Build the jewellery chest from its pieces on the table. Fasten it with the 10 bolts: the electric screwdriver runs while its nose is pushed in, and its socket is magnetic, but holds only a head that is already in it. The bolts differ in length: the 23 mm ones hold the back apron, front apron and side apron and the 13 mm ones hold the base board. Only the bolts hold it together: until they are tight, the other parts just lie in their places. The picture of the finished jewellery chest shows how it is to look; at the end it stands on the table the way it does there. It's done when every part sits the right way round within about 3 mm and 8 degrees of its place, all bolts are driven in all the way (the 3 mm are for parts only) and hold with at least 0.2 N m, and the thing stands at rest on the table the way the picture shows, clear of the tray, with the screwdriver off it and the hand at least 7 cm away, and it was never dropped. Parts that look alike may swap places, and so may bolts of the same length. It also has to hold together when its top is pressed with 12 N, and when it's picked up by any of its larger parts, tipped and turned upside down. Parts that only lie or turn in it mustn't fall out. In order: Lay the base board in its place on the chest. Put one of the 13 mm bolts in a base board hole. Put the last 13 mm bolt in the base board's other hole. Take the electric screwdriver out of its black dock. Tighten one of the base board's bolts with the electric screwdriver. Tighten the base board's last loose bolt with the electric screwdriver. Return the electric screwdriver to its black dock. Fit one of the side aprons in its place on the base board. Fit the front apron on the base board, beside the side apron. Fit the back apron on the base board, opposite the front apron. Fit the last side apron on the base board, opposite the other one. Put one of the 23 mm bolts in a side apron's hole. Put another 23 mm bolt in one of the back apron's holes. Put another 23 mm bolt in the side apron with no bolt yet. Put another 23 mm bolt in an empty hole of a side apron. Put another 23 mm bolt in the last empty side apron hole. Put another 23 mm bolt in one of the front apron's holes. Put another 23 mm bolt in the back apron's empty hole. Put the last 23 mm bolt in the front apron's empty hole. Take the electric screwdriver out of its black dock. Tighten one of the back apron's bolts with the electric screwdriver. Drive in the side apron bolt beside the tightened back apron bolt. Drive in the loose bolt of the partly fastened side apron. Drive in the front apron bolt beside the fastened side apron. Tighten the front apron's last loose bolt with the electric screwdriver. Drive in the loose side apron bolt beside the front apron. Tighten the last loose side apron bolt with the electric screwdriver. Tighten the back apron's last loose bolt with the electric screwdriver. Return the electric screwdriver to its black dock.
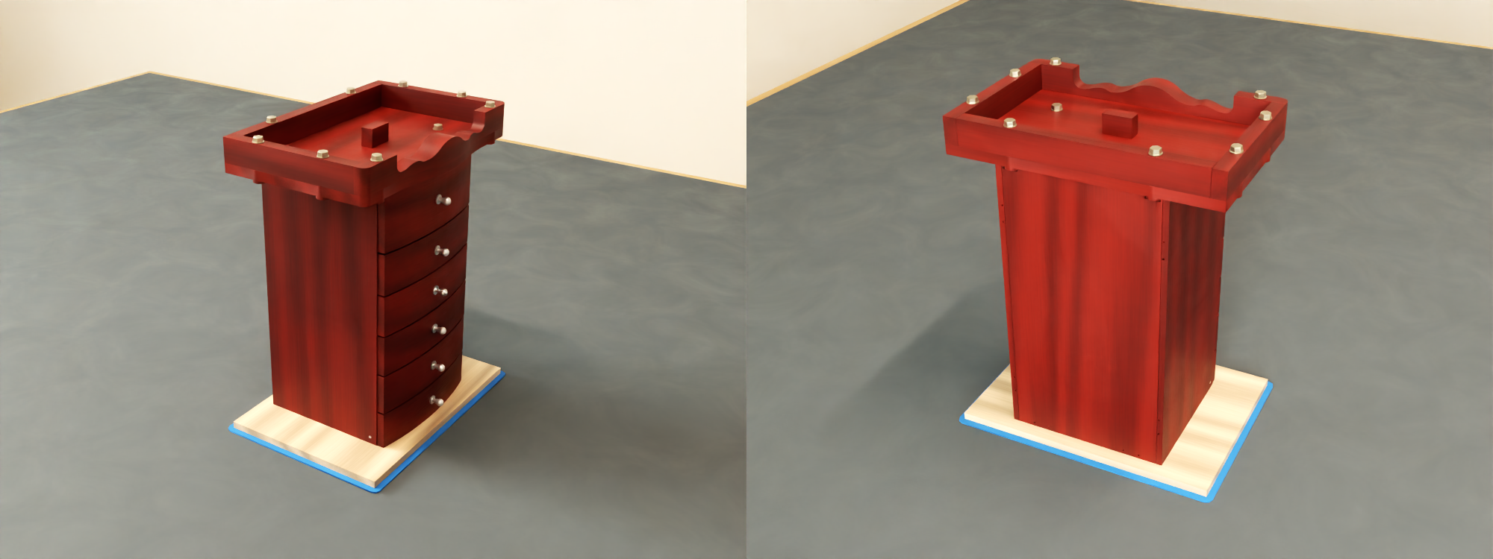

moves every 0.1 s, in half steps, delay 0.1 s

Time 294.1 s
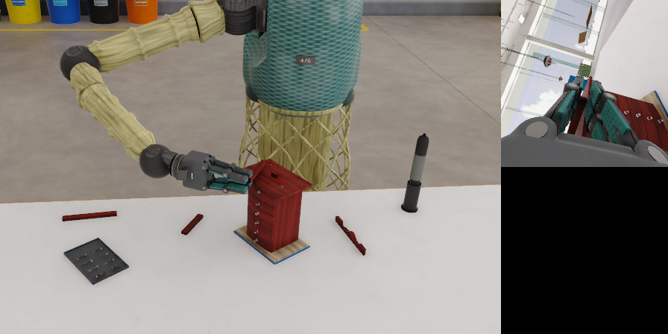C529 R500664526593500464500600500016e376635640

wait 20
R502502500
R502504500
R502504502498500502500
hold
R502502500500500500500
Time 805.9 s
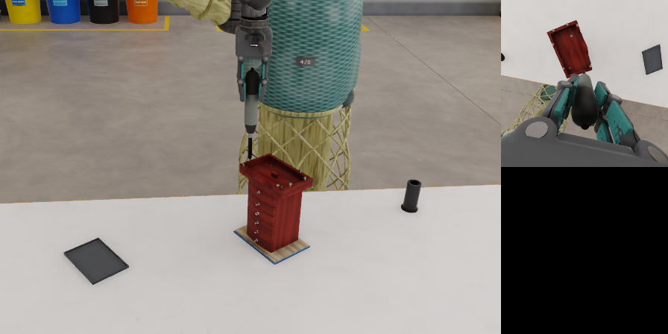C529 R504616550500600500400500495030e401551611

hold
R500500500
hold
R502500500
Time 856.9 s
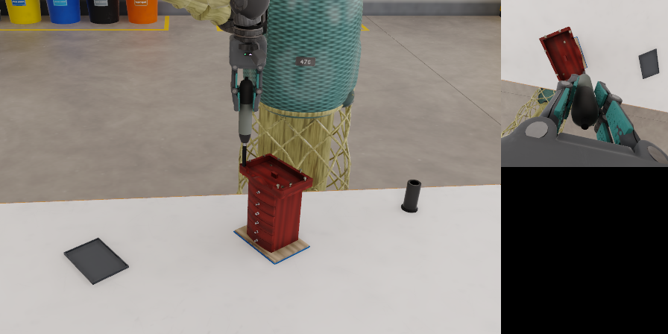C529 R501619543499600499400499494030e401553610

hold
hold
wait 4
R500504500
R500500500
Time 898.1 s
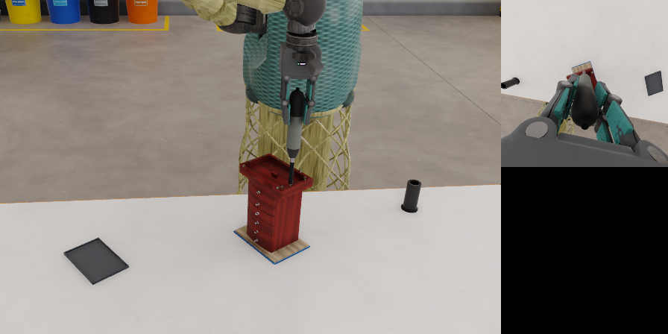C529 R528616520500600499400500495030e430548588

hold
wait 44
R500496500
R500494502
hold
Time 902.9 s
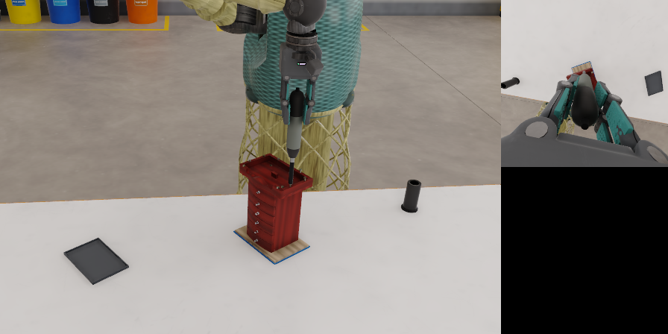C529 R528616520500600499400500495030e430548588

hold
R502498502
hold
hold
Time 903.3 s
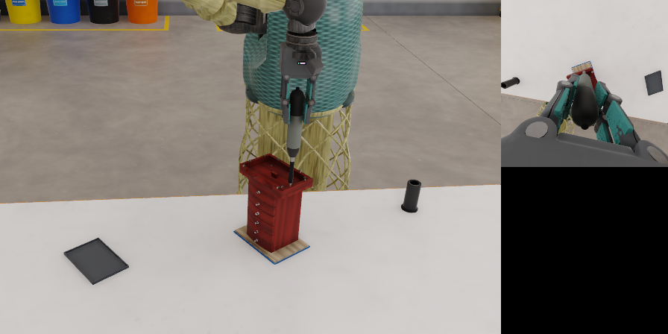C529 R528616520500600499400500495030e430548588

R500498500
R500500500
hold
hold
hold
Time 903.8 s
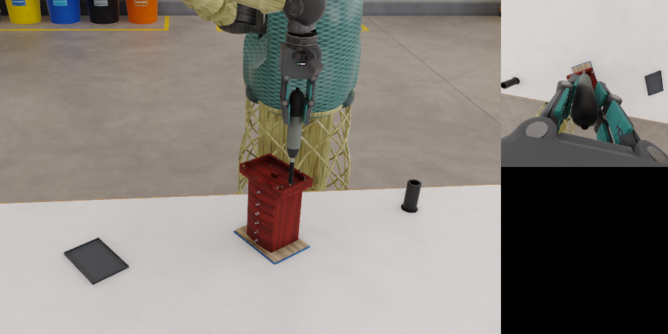C529 R528616520500600499400500495030e430548588

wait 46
R500496502
R500494502
hold
hold
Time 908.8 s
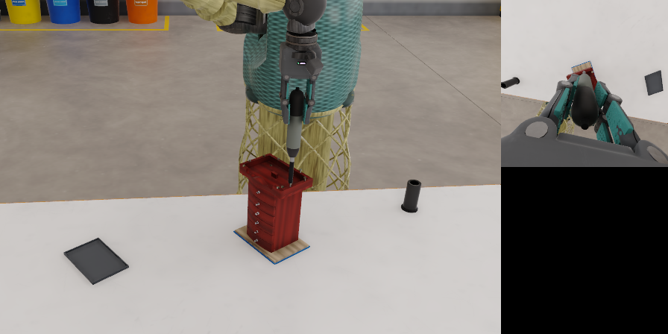C529 R528616520500600499400500495030e430548589

R500498500
R500500500
hold
hold
R502500502
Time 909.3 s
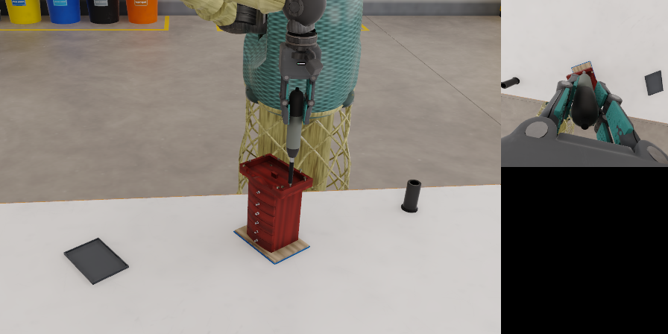C529 R528616520500600499400500495030e429548589

hold
hold
R500500500
hold
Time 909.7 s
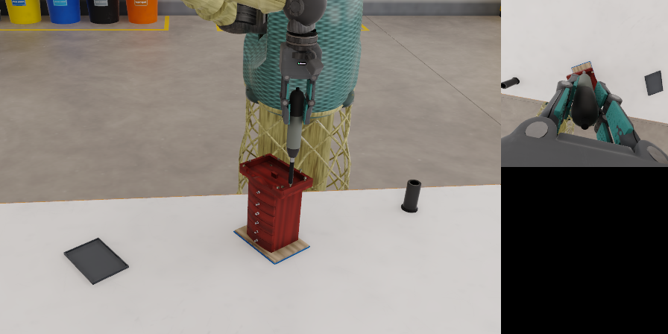C529 R528616520500600499400499495030e430548589

hold
hold
hold
hold
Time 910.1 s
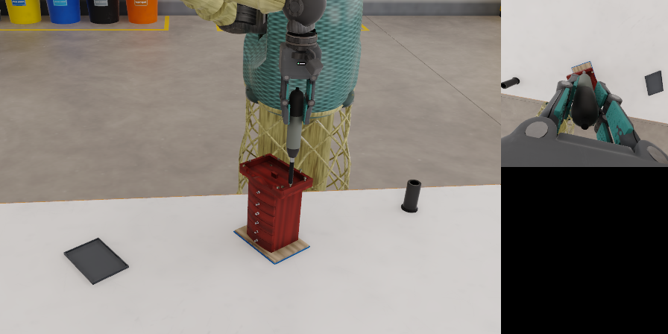C529 R528616520500600499400500495030e429548589

hold
hold
hold
hold
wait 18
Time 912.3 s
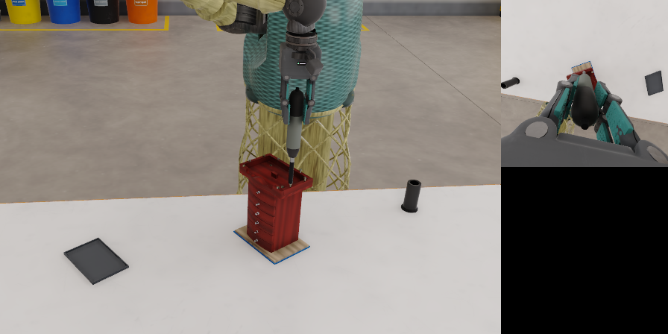C529 R528616520500600499400500495030e429548589

hold
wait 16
R500498502
R500494502
R502492498
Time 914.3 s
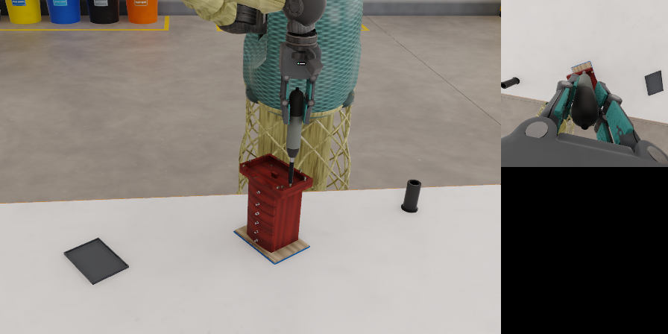C529 R528616520500600499400500495030e429548589

R503490495
R505490493
R505492493
R503494495
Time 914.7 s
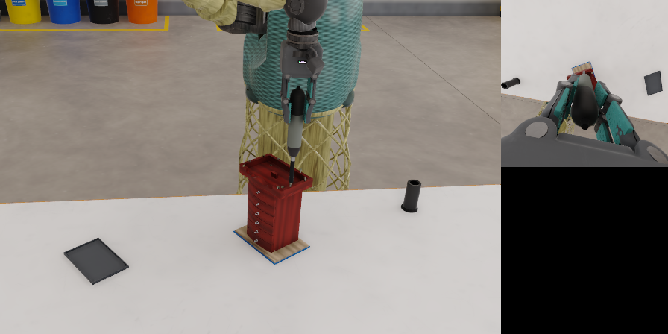C529 R529615519500600499400500495030e430547588

hold
R500496500
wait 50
R501498504
R499500506
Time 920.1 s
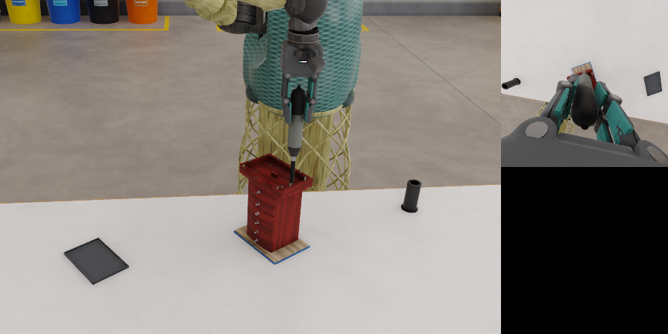C529 R529615519500600499400500495030e431547588

R497502509e492508501
R497502509
R499502506
hold
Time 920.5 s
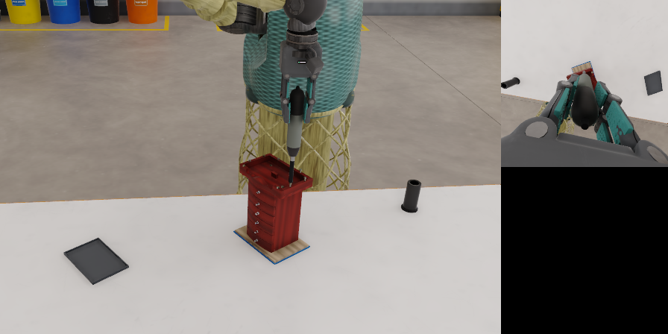C529 R528616520500600499400500495030e430548589

R502498502
R502500502
hold
R500500500
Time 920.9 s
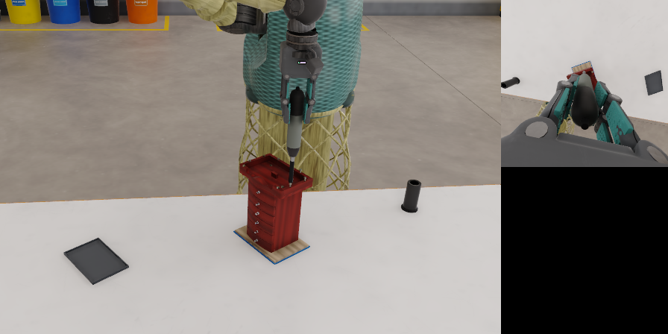C529 R528616520500600499400500495030e430548589

hold
hold
R500498502
hold
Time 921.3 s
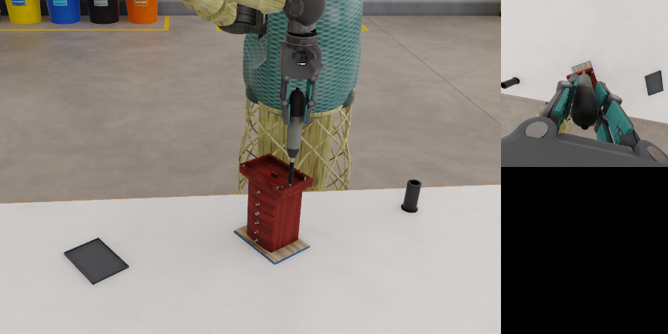C529 R528616520500600499400500495030e429548588

hold
hold
hold
hold
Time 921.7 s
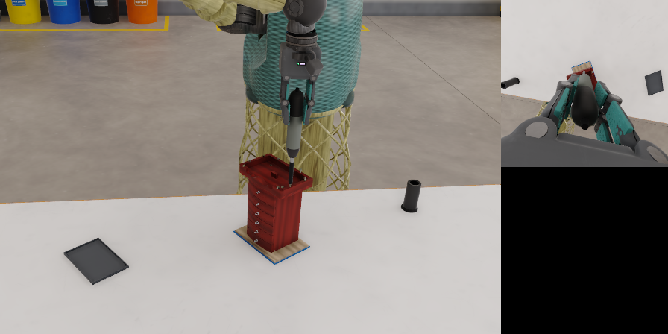C529 R528616520500600499400500495030e429548589

hold
hold
hold
hold
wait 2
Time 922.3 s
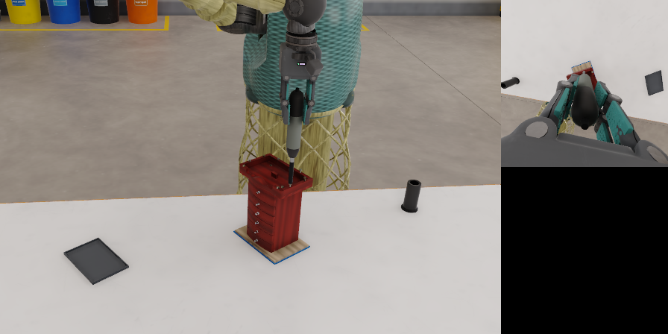C529 R528616520500600499400500495030e429548589

hold
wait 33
R502498500
hold
R502500500
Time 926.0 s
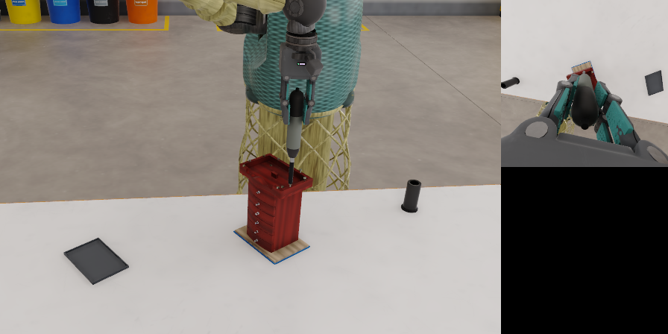C529 R528617520500600499400500495030e429548588

hold
R500498500
hold
R500498500
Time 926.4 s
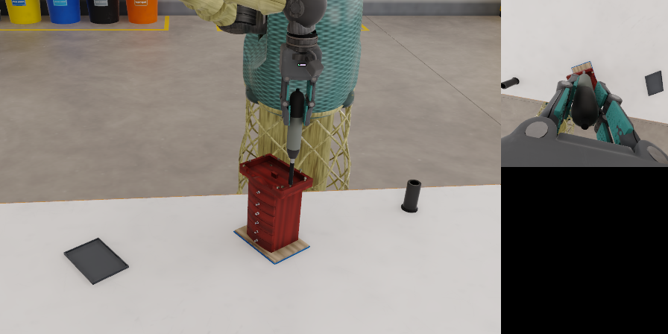C529 R528617520500600499400500495030e430548588

hold
hold
hold
hold
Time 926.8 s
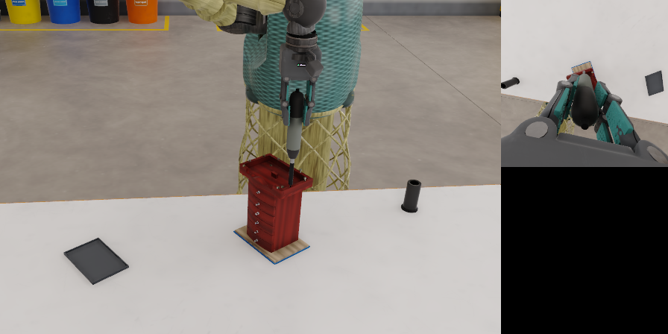C529 R528617520500600499400500495030e430548588

hold
hold
hold
hold
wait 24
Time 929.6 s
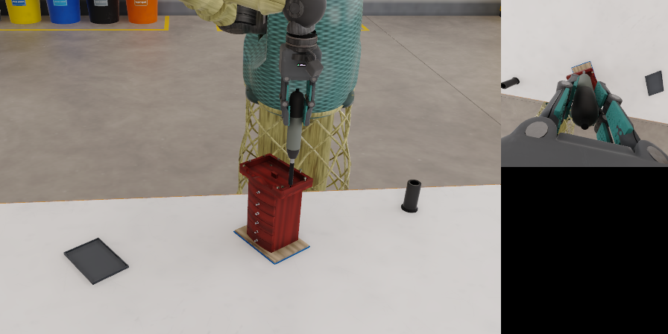C529 R528617520500600499400500495030e430548588

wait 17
R500500502
R500502502
R500506500
R502508500
R502510500
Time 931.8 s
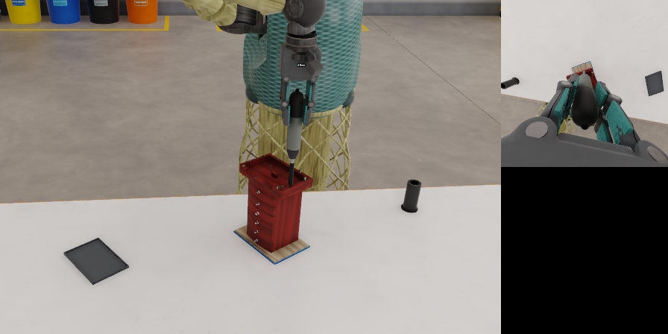C529 R528617520500600499400500495030e429548588

R500510500
hold
R500508500
hold
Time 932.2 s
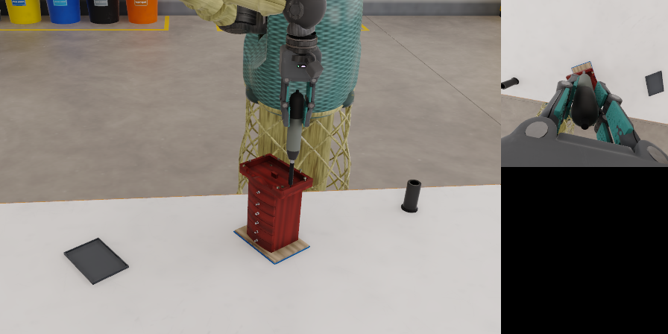C529 R528618520500600499400500495030e430548588

hold
R500508500
hold
R500508500
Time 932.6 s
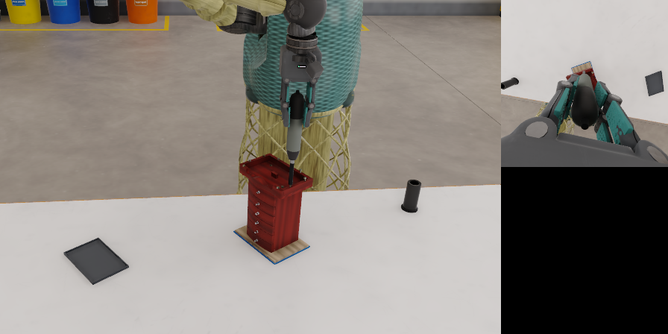C529 R528618520500600499400499495030e430548588

hold
R500508500
hold
R500508500
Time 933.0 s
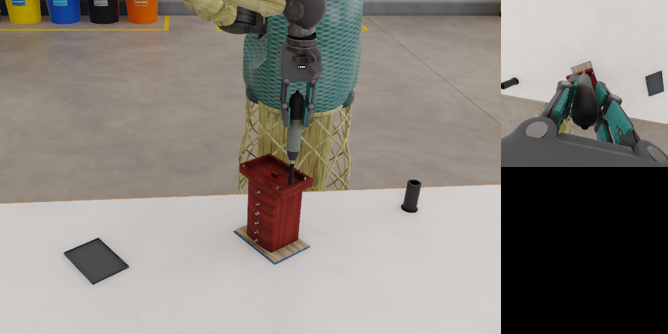C529 R528618520500600499400499495030e430548588

hold
R502508500
R502510500
hold
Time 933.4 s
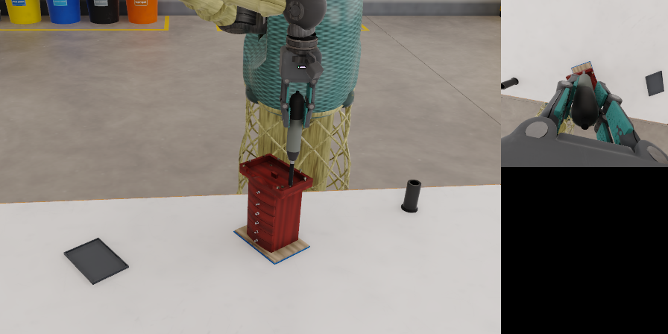C529 R528618520499600499400499495030e430548588

hold
hold
R500508500
hold
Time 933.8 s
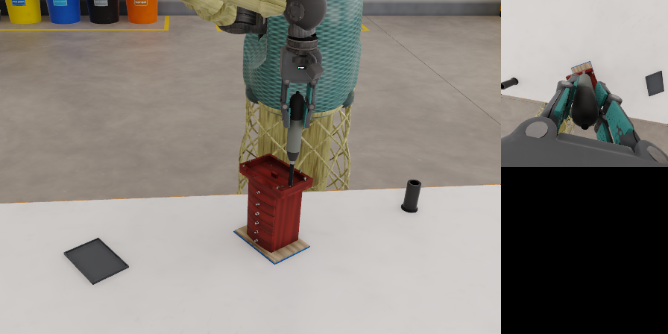C529 R528618520499600499400499495030e430548588

hold
R500508500
hold
hold
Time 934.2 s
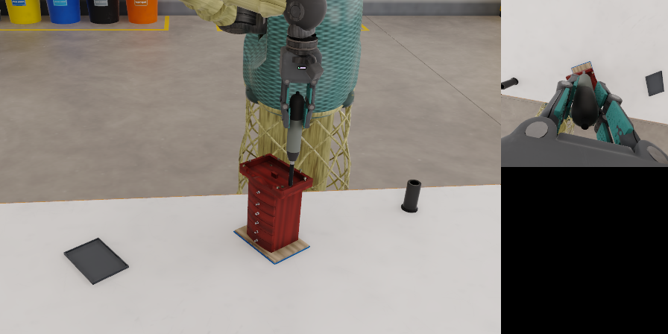C529 R528618520499600499400499495030e430548588

R500508500
hold
R500510500
hold
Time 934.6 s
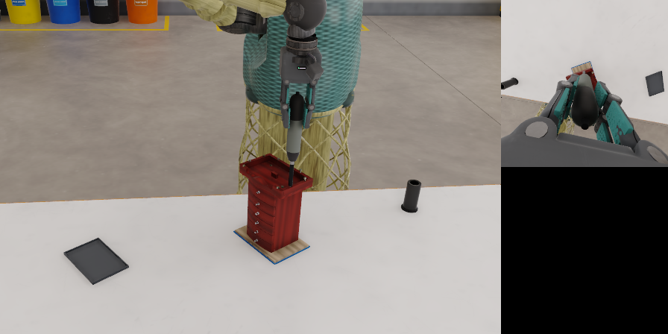C529 R528619520499600499400499495030e430549588

hold
hold
hold
hold
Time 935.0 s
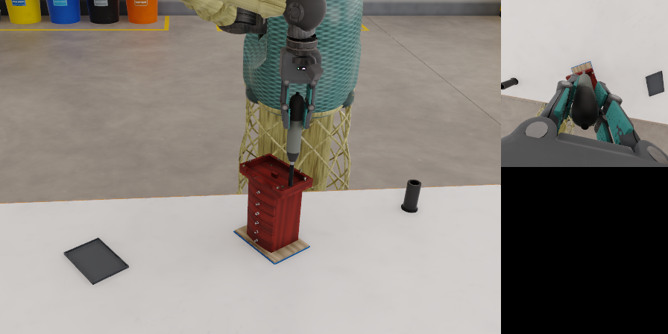C529 R528619520499600499400499495030e430549588

hold
R500508500
R500510500
hold
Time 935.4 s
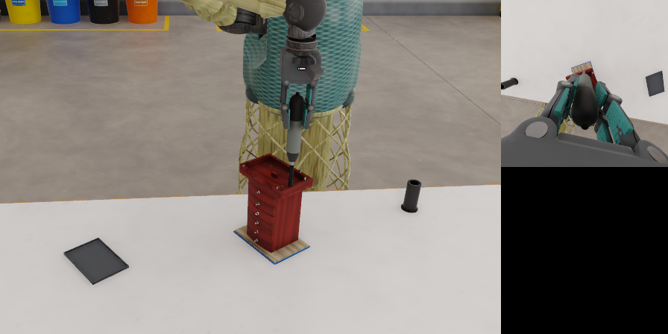C529 R528619520499600499400499495030e430549588

hold
hold
hold
hold
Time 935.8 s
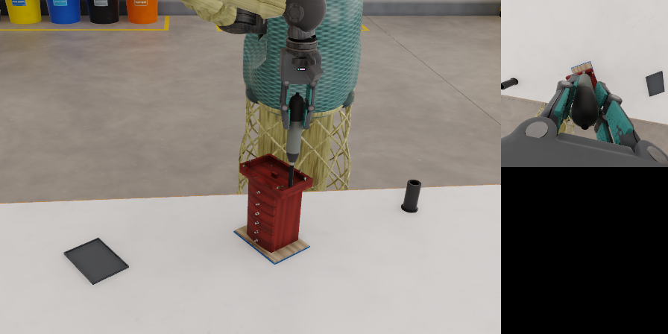C529 R528619520499600499400499495030e430549588

hold
hold
hold
R500508500
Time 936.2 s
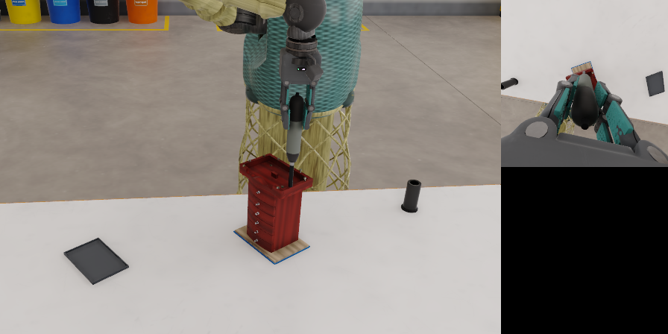C529 R528619520499600499400499495030e430549588

hold
hold
hold
hold
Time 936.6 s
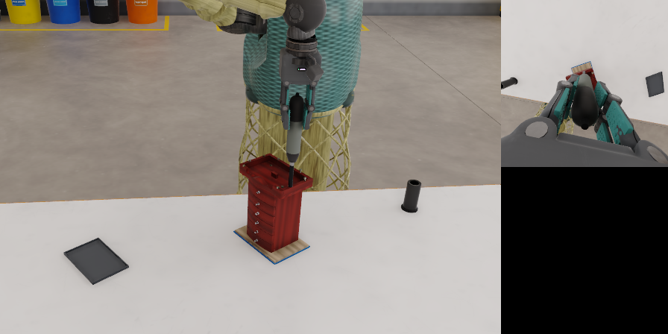C529 R528619520499600499400499494030e430549588

hold
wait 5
R500504500
R500500500
R500496500
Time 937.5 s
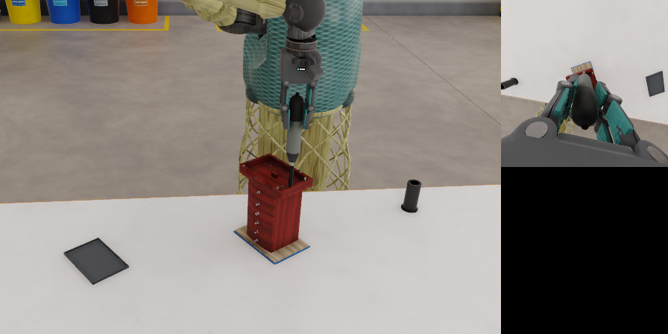C529 R528619520500600499400500495030e430549588

R500496500
R500492500
R502486502e498502498
R505474503
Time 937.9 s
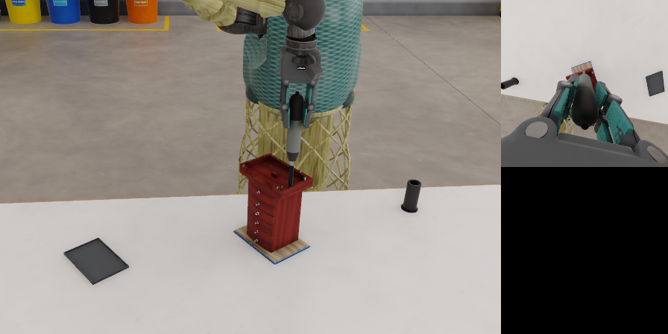C529 R528618520500600499400500495030e430548588

R514472508
R530476519
R541484525
R538492522
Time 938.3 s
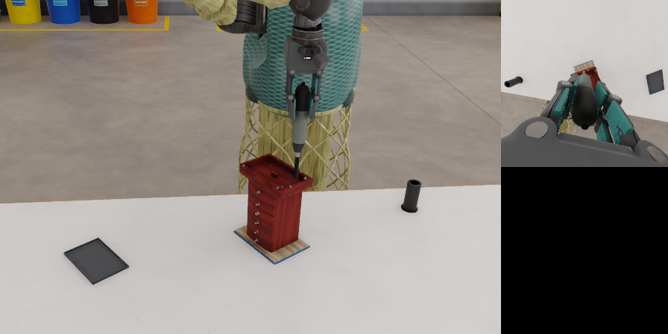C529 R532613523500600499400500495030e431546588

R529498517e515500493
R516506511
R507508505
hold
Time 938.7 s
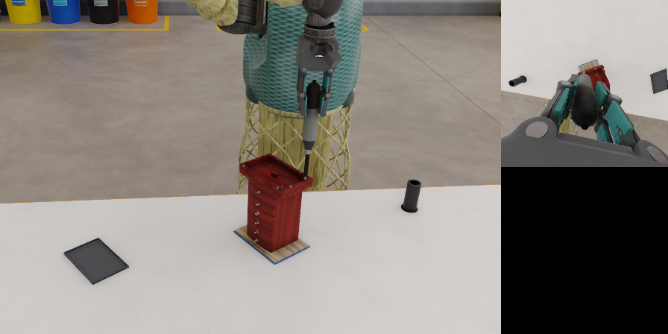C529 R537614526500600499400499495030e434545587

R502500502
hold
hold
hold
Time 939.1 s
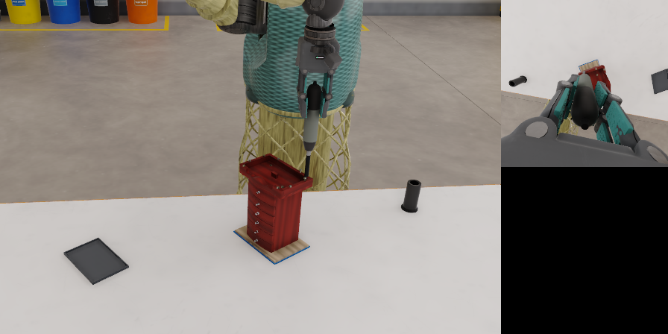C529 R538615526500600499400500495030e435545587

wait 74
R501498504
R499500506
R497502509
R497502509
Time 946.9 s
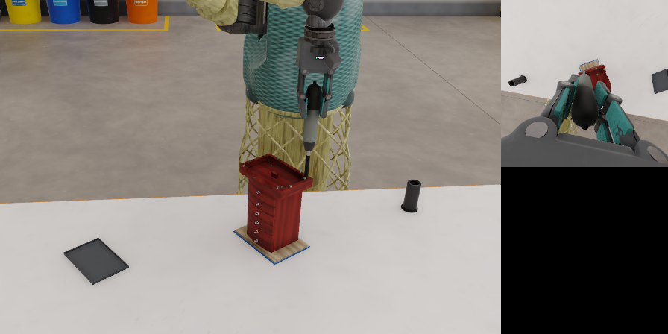C529 R538615526500600499400500495030e434545587

hold
R500500502
hold
hold
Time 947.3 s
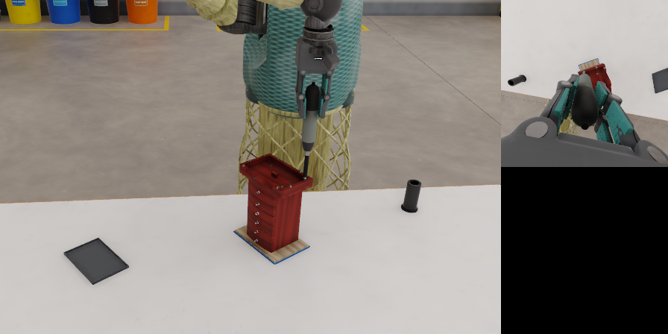C529 R537616527500600499400500495030e434545588

R500498500
R500500502
hold
R502500500
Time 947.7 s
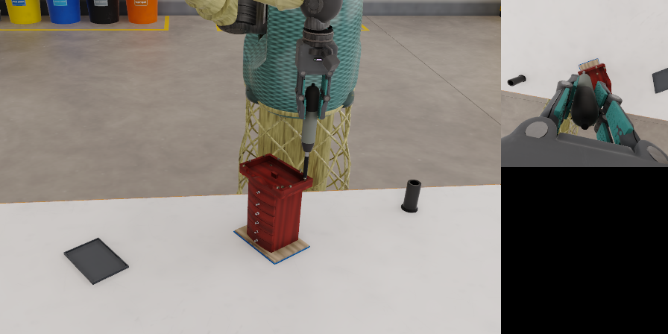C529 R537616527500600499400500495030e434546587

hold
hold
hold
hold
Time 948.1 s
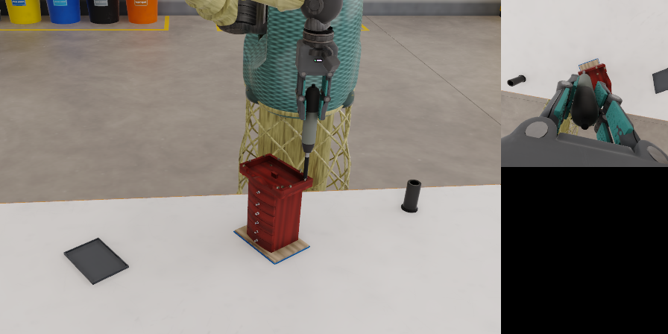C529 R537617527500600499400500495030e434546587

R500496502
hold
hold
hold
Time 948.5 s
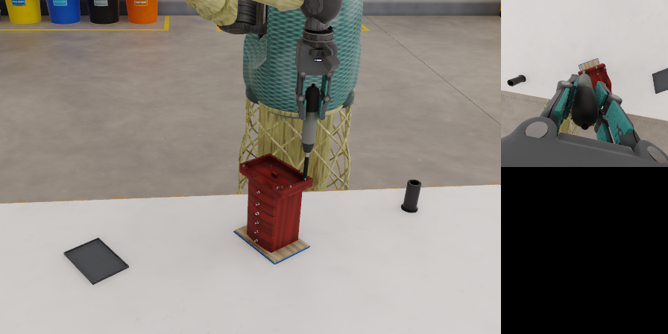C529 R537616527500600499400500495030e434546587

hold
hold
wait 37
R500500500
R500504500
